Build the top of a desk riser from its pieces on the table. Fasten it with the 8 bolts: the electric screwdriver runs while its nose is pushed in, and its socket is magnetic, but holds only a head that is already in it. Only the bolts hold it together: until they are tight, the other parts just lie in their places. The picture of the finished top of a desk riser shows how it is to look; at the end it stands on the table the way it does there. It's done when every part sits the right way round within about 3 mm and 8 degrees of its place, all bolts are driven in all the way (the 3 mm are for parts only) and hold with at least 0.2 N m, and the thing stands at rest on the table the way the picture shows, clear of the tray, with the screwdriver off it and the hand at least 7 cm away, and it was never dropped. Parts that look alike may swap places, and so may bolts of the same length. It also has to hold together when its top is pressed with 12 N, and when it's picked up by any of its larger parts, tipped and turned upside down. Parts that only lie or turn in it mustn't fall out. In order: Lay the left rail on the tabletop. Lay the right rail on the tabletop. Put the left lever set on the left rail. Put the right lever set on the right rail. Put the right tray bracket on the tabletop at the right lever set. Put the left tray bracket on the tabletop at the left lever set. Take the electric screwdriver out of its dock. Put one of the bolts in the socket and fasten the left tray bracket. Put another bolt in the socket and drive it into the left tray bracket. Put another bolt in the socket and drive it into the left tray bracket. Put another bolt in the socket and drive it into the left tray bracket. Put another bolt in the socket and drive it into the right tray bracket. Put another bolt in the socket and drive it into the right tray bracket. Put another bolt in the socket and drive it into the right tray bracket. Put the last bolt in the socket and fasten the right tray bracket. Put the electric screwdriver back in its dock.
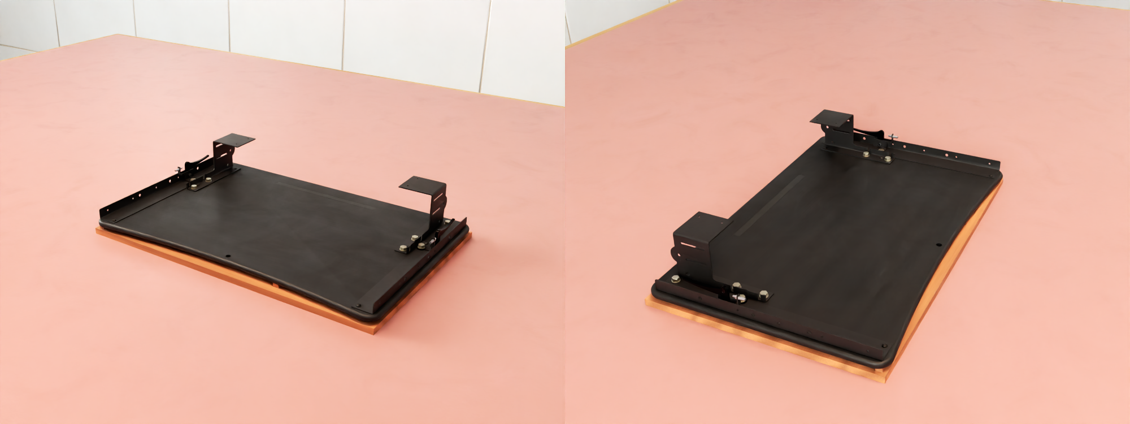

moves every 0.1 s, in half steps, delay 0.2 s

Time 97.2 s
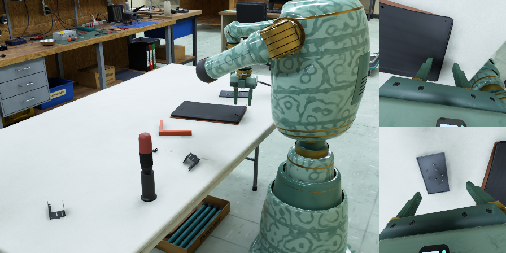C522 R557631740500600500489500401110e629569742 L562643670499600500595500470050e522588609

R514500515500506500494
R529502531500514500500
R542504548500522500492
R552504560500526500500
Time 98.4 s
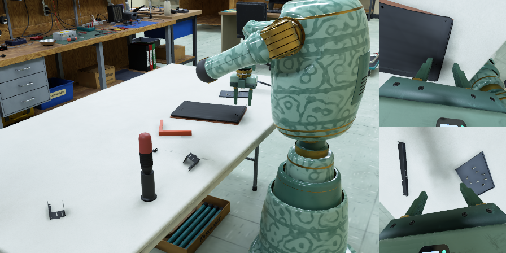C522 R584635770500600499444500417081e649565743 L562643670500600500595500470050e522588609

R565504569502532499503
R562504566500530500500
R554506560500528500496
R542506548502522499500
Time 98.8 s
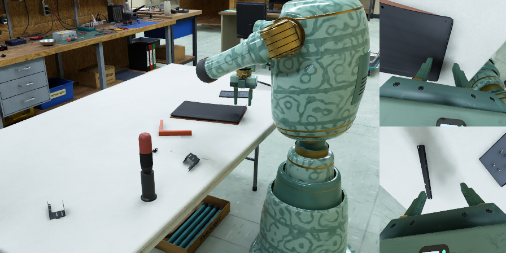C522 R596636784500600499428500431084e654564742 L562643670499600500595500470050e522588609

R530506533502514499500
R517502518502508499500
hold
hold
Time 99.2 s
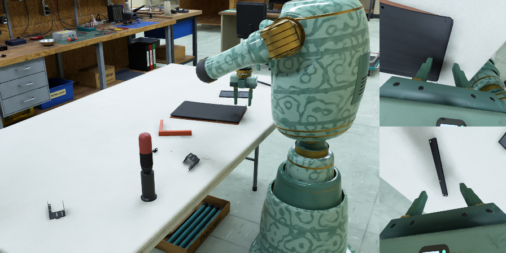C522 R607638795500600499417499444080e654565742 L562643670499600500595500470050e522588609

hold
hold
hold
hold
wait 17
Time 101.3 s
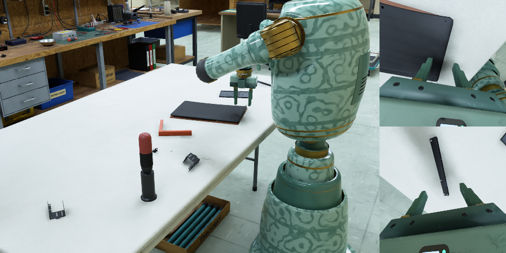C522 R607638795500600500417500444080e654565742 L562643670499600500595500470050e522588609

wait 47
R502500499500500500483
R499514502
R495532505500502500464
R492554508499502502500
R491570511499500502497
R494566508
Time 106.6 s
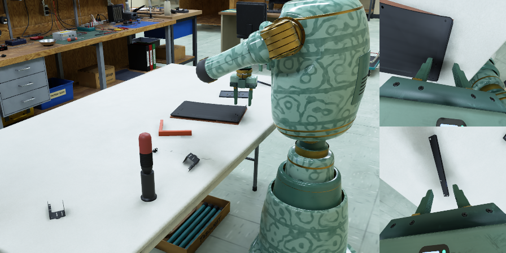C522 R606640796500600500417500445049e652566742 L562643670499600500595501470050e522588609

R499554504
R502538501
R502526499
R499516498
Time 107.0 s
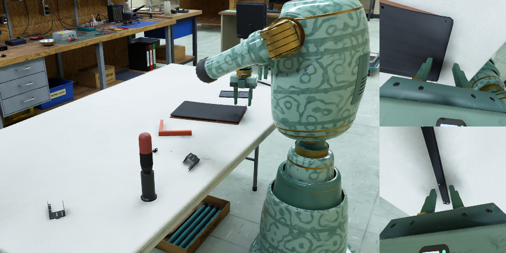C522 R605654798499600499417498445032e644573741 L562643670499600500595500470050e522588609

R499512498
R501508498
R499510498
R499512498
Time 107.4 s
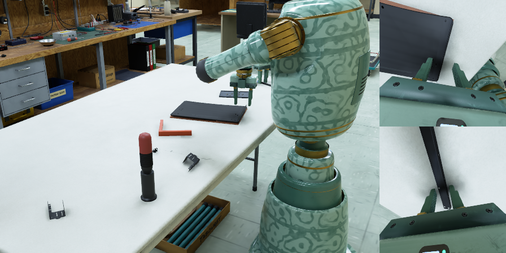C522 R605658798499600499417499445032e643576741 L562643670499600500595501470050e522588609

hold
hold
hold
hold
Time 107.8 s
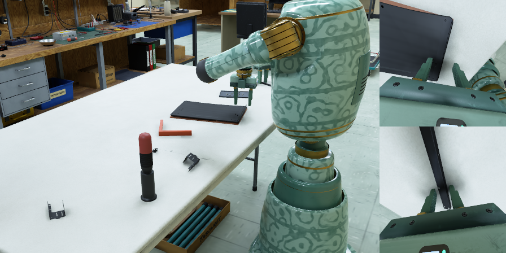C522 R605658798500600500417500445032e642576741 L562643669499600500595500470050e522588609

hold
R499510498499500502484
hold
hold
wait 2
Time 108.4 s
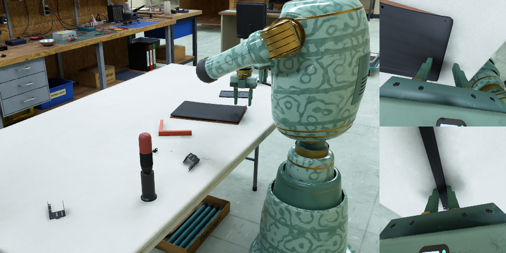C522 R605658798500600500417500445020e643576741 L562643670499600500595500470050e522588609

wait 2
R498508499
R498504499
R497498497
R497490497e505488503
R497480497
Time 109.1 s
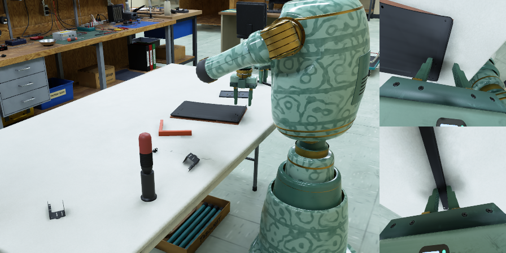C522 R605658798499600499417499445020e643576741 L562643670499600500595500470050e522588609

R502468499
R502460499
R500460500
R500468500
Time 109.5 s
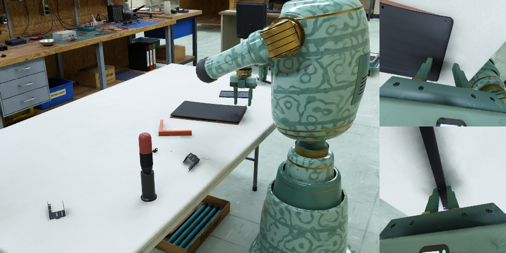C522 R605653798499600499417499445020e645573742 L562643670499600500595500470050e522588609

R502478499
R502488499
hold
R500498500
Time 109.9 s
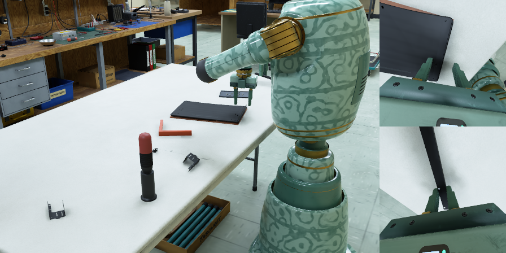C522 R605648798499600499417499445020e647570742 L562643670499600500595500470050e522588609

hold
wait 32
R499498496498500501500 L499498498500498500503
R492496486497496503500 L495496497503490497500
R484492473493490506500 L491494496509482493494
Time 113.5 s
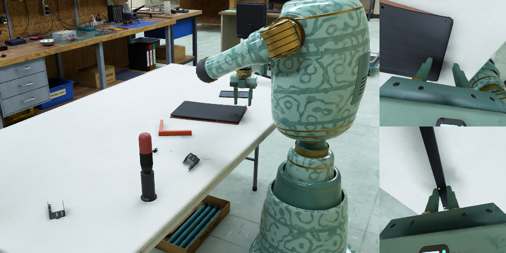C522 R605647798499600499417498445020e647569742 L562643670499600500595500470050e522588609

R476488457490484509500 L485490492514470490500e479516460
R468484443487478512500 L482486488517460487496
R462478432484472517500 L480486487520452484500
R458476424483468519500 L480486487519450480495
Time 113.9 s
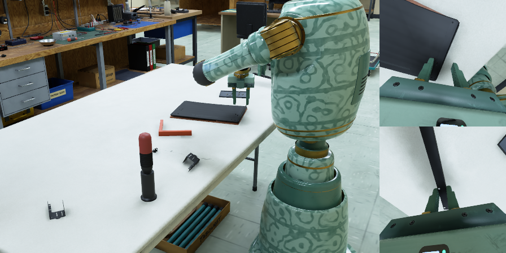C522 R601646791494600493422491438020e650569742 L559642669504600508599497486040e519589604

R455474421481468522500 L478484487519450478500
R452474418481468522500 L476484488518450474495
R452476418484468523500 L476484488517450472500e492530427
R452474416484468525500 L475484486517450470495
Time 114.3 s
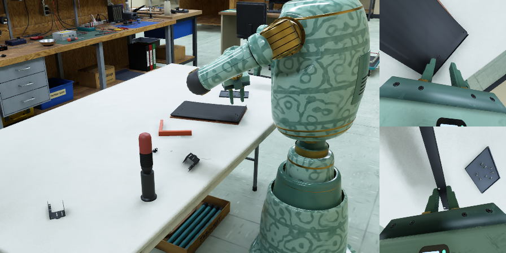C522 R591641775483596479440473424020e654567741 L555638666513596525596482521030e514593590

R452476416484470525500 L475484486516452469500
R452476416487470527500 L475482486516454467495
R452476418487472528500e502496499 L475482486513456465500
R453474420488472530500 L475482486512456461496
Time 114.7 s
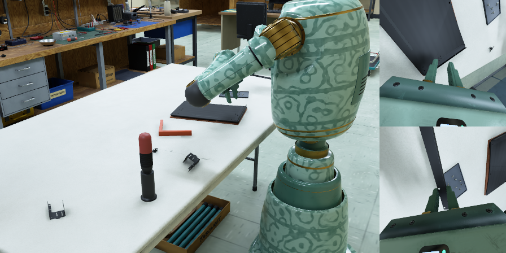C522 R581636757473590464465456417020e657566741 L549635663521588543576457550020e512599575

R454474422488472532500 L477482485512458459500
R454478422490474532500 L479482485510460460497
R453476420491476534500 L477480485509462456500
R457476419491476534500 L475480484510464454500
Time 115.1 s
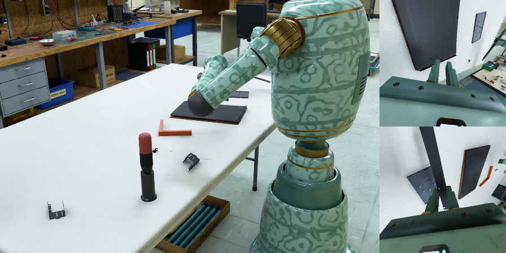C522 R571631740463579451493445417020e657566741 L543631660529576558541435564013e514602560

R455474419491476534500 L475482484508466454500
R452474418493478535500 L475482484508466452500
R453474420493480535500 L475480484507468450500
R455472419494480537500 L475480484507472448500e519508457
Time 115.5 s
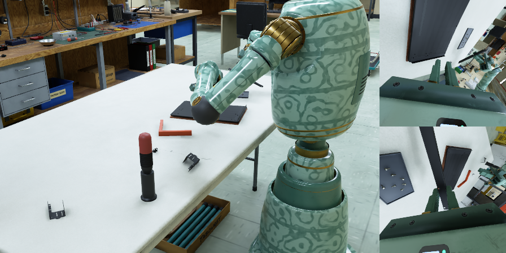C522 R562626724456567441518442421020e655570740 L539628657535563569504425566013e517604547

R455470421496482536500e481524499 L475480484506474446500
R456470423496484538500 L475480484504476447500
R456472425496486538500 L475478484504480447500
R456474425496488538500 L477478485505482445500
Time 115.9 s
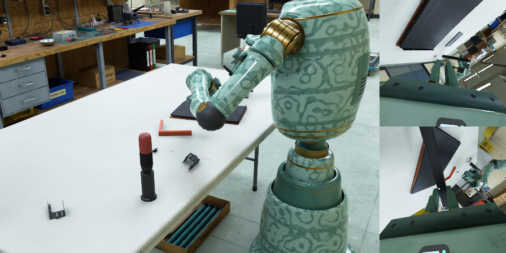C522 R550619705449550430547449428019e651575740 L533623653539543581457431558013e521605538

R456474425496488538500 L475480484503484443500
R456472423497488540500 L474480482502486441500
R456472423497490540500e465550479 L474478482502488441500
R456472423497494542500 L477478485503490443500
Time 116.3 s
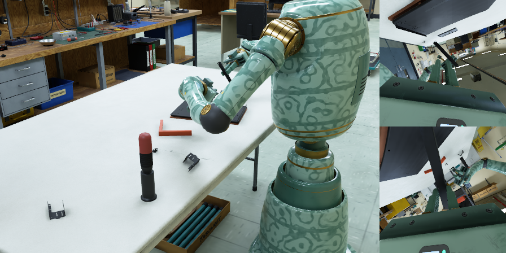C522 R541613689444533424567464435019e646584738 L527619650543525587426455549013e524605533

R458472422497494542500 L481480491505494449500
R463474425498496538500 L488484501503496458500
R465478435497498534500 L496488516502498468500
R471480446498498530500 L504492524500500479500
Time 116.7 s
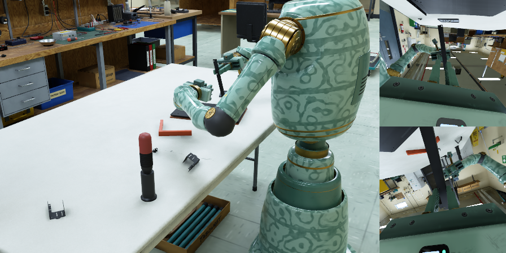C522 R531607672441514420578485440019e637596732 L523615647543506590411488543013e527607531

R479486462500500523500e476528473 L509494525
R487490475500500515500 L510496520
hold
hold
